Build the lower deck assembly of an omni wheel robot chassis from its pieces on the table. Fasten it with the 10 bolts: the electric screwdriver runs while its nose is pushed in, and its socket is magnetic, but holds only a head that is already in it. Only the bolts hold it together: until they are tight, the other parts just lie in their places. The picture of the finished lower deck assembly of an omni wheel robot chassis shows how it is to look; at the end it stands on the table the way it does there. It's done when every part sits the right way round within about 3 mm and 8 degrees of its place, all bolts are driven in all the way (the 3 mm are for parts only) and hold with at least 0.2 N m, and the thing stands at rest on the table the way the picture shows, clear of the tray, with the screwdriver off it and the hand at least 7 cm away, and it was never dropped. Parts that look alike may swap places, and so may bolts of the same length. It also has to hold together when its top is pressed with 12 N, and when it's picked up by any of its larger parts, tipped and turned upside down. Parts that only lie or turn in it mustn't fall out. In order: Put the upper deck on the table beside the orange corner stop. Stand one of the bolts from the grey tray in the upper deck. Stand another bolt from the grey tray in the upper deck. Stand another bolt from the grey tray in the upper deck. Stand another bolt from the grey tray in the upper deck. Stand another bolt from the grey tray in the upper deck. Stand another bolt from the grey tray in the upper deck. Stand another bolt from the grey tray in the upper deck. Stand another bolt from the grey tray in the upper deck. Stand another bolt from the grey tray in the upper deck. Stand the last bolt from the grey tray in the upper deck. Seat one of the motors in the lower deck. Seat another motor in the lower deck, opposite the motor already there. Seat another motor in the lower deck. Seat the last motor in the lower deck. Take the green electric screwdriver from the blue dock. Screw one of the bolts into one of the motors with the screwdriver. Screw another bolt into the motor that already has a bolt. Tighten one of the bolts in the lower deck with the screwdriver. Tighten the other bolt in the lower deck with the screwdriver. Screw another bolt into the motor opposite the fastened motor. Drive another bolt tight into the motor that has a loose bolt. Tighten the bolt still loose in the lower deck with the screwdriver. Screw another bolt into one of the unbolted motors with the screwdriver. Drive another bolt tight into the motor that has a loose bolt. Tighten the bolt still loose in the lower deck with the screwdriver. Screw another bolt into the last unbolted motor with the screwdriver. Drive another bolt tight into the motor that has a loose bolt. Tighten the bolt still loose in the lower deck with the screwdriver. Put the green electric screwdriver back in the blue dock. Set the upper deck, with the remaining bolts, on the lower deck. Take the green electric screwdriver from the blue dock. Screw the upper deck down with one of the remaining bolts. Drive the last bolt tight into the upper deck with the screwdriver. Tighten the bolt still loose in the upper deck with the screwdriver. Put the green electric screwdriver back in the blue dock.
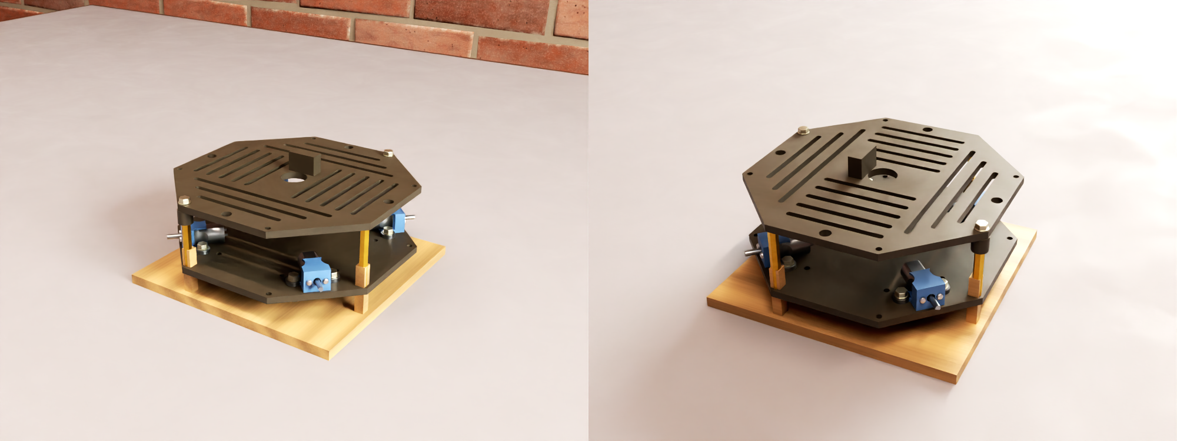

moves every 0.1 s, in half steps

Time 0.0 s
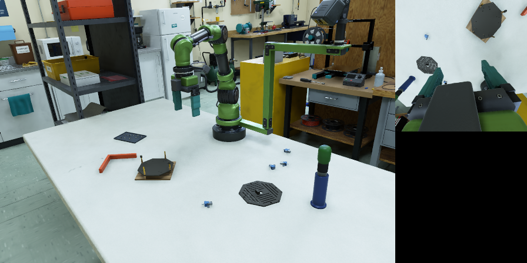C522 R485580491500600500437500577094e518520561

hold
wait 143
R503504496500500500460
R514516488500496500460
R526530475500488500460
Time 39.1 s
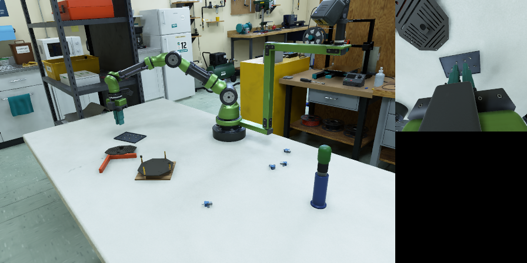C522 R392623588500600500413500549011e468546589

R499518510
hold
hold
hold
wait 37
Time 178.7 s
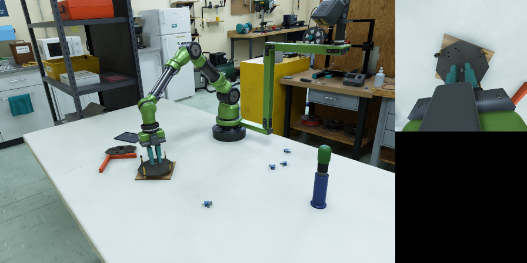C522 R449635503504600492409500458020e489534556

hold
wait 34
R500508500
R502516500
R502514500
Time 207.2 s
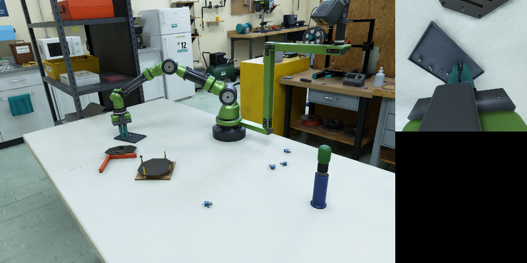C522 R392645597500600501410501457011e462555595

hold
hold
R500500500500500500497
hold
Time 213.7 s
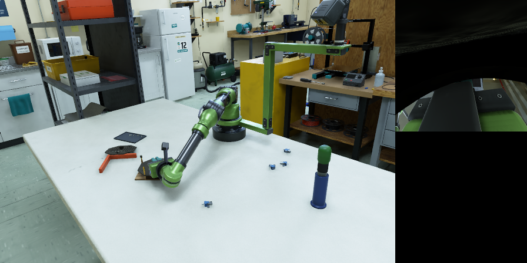C522 R447634506460519589409500459006e509588512

R498504500
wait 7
R500502500500500500514
hold
hold
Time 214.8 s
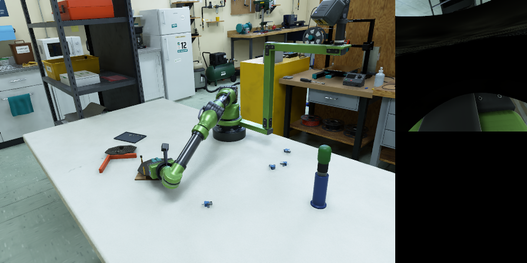C522 R447635506460519589409500459006e509589513

hold
R500500500
hold
hold
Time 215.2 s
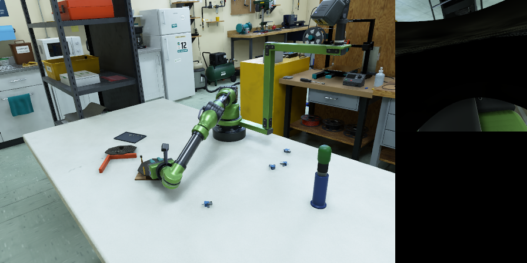C522 R447635506460519589409500459020e509589513

hold
hold
hold
hold
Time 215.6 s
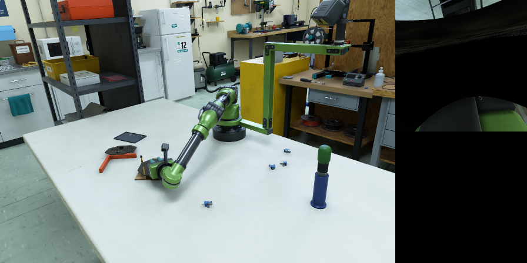C522 R447635506460519589409500459020e509589513

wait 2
R500500500498500498500
R500500500483500492500
R501498496462500483500
R503498494451500477500
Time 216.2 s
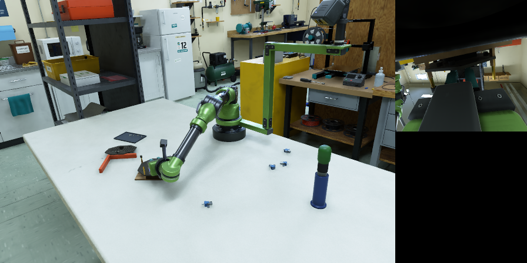C522 R447635506461533586409500459020e507579514

R505500495447500474500
R505500495447500474500
R503498492447500474500
R503500494449500475500e475414561
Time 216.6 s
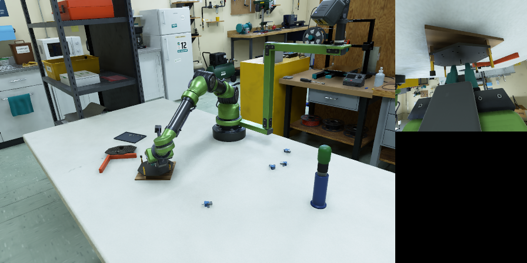C522 R448635505471570565409501458020e501556525

R501500494449500477500
R501500494447500476500
R501498496447500474500
R503498496447500474500
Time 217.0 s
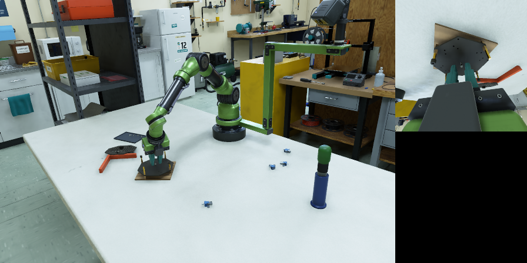C522 R448635504485593533409500458020e495541540

R503498494449500475500
R501500494451500477500
R501500494454500479500
R501500496472500486500
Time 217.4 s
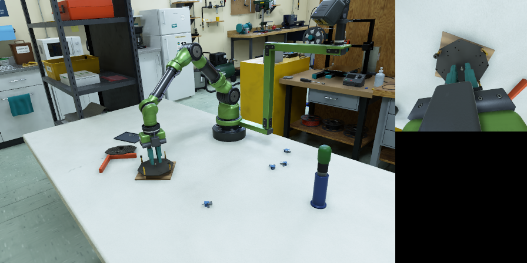C522 R449635503502600497409500458020e489534555

hold
hold
R500500500500500500500
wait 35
R500506500
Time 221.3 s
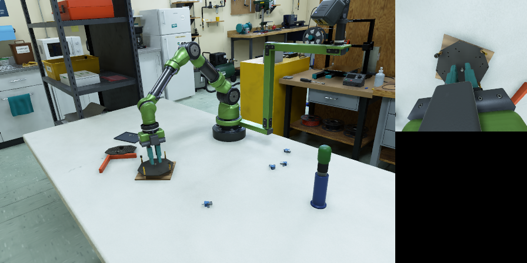C522 R449634502504600492409500458020e488534557

R500514500
R502518500
hold
R500502500
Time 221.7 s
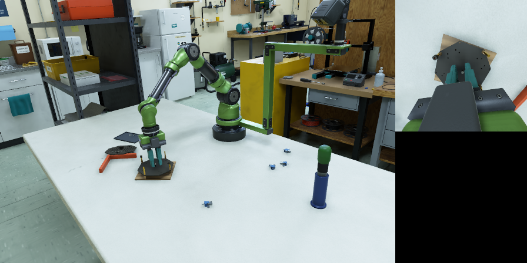C522 R449637502504600492409500458020e487535556

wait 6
R500500500500500500494
hold
hold
hold
R500500500500500500495
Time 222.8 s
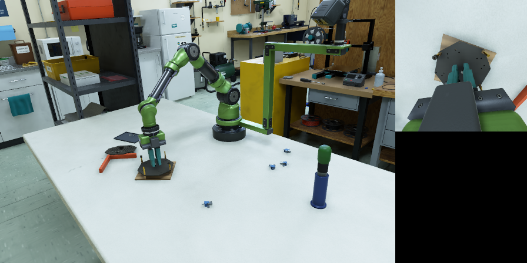C522 R449637502504600492409500458011e487535556

hold
R500500500500500500497
hold
R500500500500500500497
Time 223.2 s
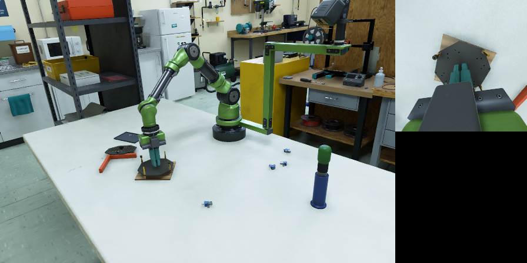C522 R449637502504600492409500458006e487535556

hold
hold
R500500500500500500504
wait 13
R500498500
R500480502500506500500
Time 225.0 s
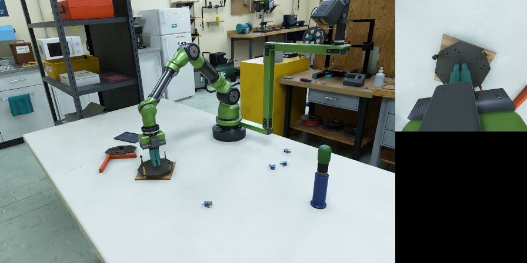C522 R449637502504600492409500458006e487535556

R495458505500516500500
R484450514500534500500
R472452524500550500500
R461466535500558498500
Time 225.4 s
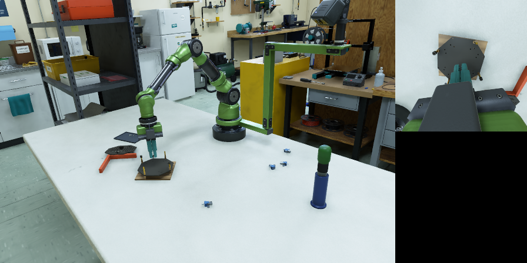C522 R446627506502600491402500481006e491531559

R449482543498560498500
R445496549496560497500
R444500551496560497500
R446500551498558498500
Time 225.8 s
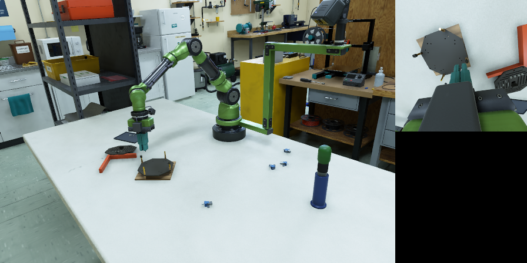C522 R436625514500599489402502520006e490530562

R446498551498558498500
R446498551496560497500
R444500551496560497500
R445502549494558497500
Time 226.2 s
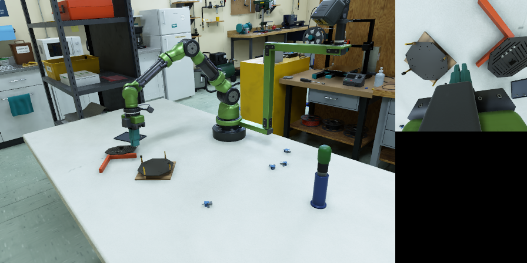C522 R423625527496599488424505565006e487532564

R447502549494558497500
R447500549495558495500
R447500547495558495500
R445506547495558495500
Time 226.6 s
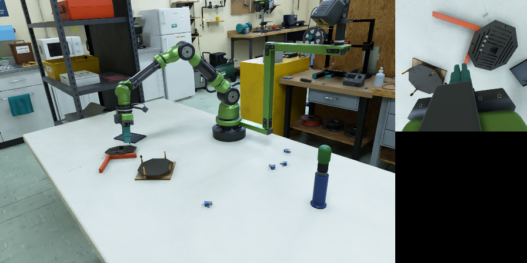C522 R411625537494599486459511591006e482535566

R449514547493558495500
R458526539492550497500
R468538526494540497500
R482544514498522498500
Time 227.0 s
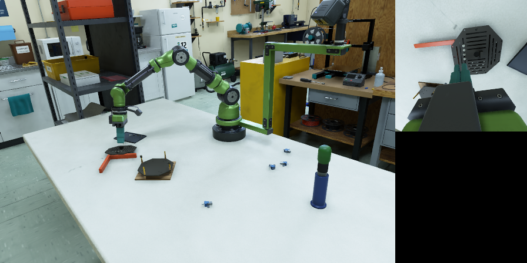C522 R403629545492598483492516598006e476540567

R493540509500508500500
R500524502
R500508500
hold
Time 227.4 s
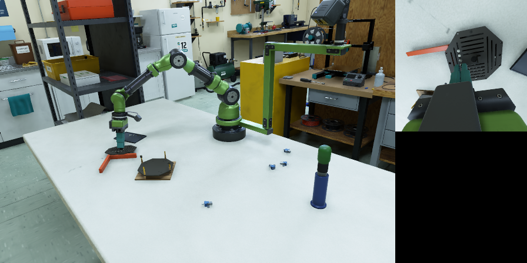C522 R401636547491598484500516599006e474542567

hold
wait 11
R500504500
R502510498
R502516498
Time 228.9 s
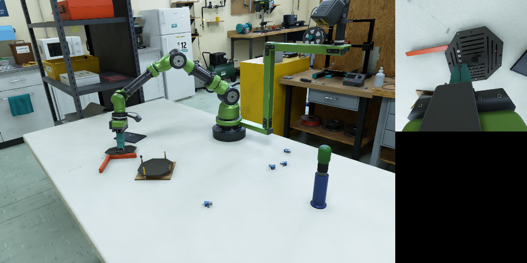C522 R402637547491598484499516599006e474543567

R500512498
R500506500
hold
hold
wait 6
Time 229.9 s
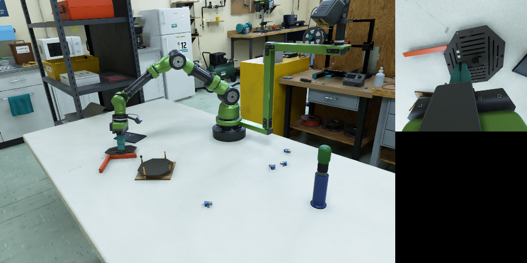C522 R402638546491598484499516599006e473543566

R500504498
R500508498
hold
R500502500
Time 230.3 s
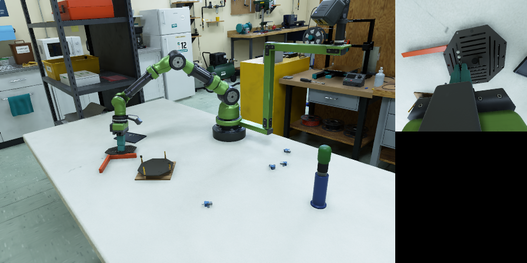C522 R402640546491598484499516599006e473544566

hold
hold
hold
hold
hold
hold
hold
R500500500500500500514
R500500500500500500509
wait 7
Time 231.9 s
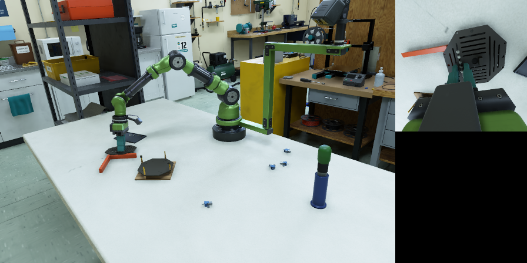C522 R402640546491598484499516599015e473544566

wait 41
R500496502500494500500
R502482512500482500500
R505476525498470502497
R509484540496454501507
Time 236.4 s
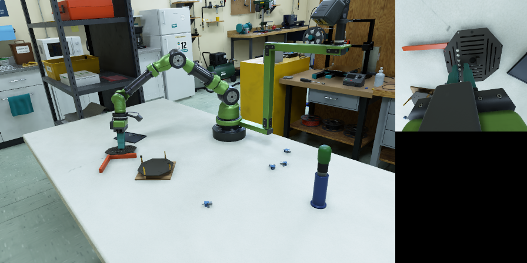C522 R402637549492598482487517598015e473542569

R513494550494444503500
R515498555493440505500
R515502555493440505500
R515500553491440505500
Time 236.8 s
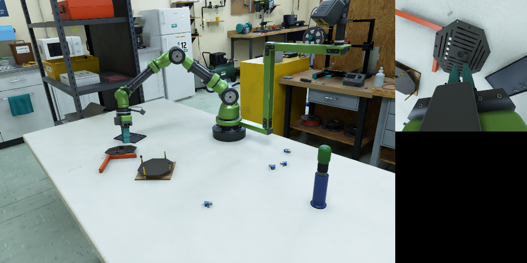C522 R405636560498597475447520582012e473540581

R515500553491440507500
R515502553489440509500
R515502553488440510500
R513502554488440510500
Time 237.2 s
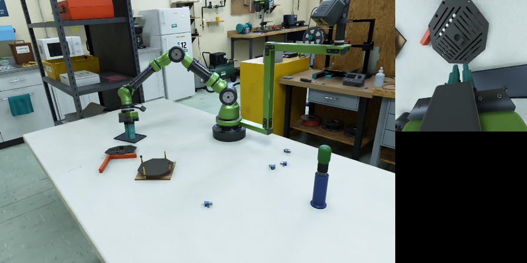C522 R409636571504595469415520549012e472541593

R513500554486440512500
R515500555486442512500e498510540
R515500553484442514500e497508522
R513500550484442516500e494510511
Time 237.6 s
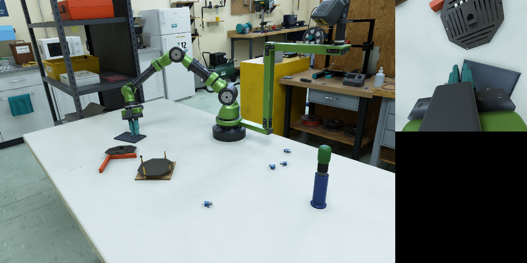C522 R412636583511592462401514507012e472543601

R515502551484444516500e494510511
R517506551484446516500e494514517
R514512544484454514500e492516517
R510524530491474509500
